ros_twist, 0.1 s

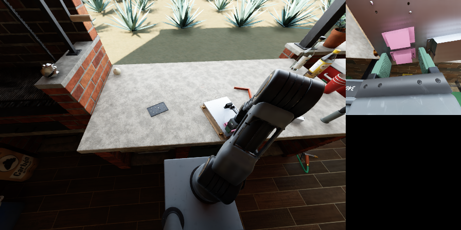R 354 -252 58, 0 0 -100, 25 -97 0, 66. Base. Head -4 54. Camera 13 161 716, 59 -4 -81, -7 -100 0

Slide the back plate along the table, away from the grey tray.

twist: {linear: {x: -0.001, y: 0.000, z: 0.023}, angular: {x: 0.00, y: 0.00, z: 0.00}}
gripper: {position: 0.066}
cmd_vel: {linear: {x: 0.000, y: 0.000}, angular: {z: 0.00}}
head: {pan: 0.00, tilt: 0.00}
